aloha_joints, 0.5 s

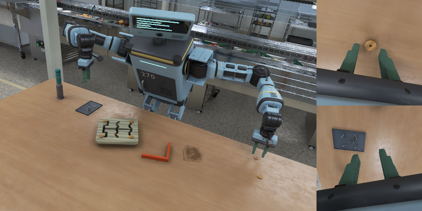R joints 150 55 -103 116 -70 93 -50, 442 -261 251, 0 0 -100, 94 34 0, 38. L joints 107 108 -97 92 94 -70 -17, 265 689 36, 0 0 -100, 0 -100 0, 38. Torso joints 362. Base. Camera 1430 558 838, -81 -32 -50, -42 90 11
[1.864, 1.892, -1.693, 1.612, 1.636, -1.221, -0.298, 0.35, 2.612, 0.968, -1.794, 2.024, -1.226, 1.630, -0.880, 0.34, 0.362, 0.000, 0.000, 0.000]

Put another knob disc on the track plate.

[1.861, 1.868, -1.743, 1.601, 1.633, -1.164, -0.288, 0.35, 2.619, 0.969, -1.789, 2.022, -1.221, 1.636, -0.880, 0.34, 0.359, 0.000, 0.000, 0.000]
